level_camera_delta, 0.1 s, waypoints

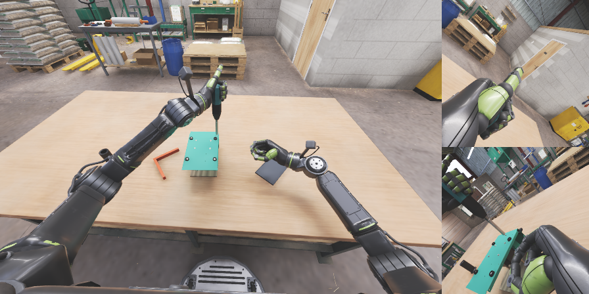R 109 445 385, -98 18 -11, -11 0 99, 0, tips 18 39 106, 20 50 107, 7 44 67, -10 42 59, -22 41 54. L 47 251 517, 96 8 26, 26 1 -97, 0, tips 65 -96 79, 23 -33 66, 5 -31 69, -11 -30 68, -28 -45 78. Base. Head 2 47. Camera 1369, 0 73 68, 100 0 0

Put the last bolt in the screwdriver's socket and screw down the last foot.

R501505499502501489500t500501499i500499499m500500500l501500499 L493509506500498501500t500500500i499496496m500495493r500497494l500499498 B500500500 E502504
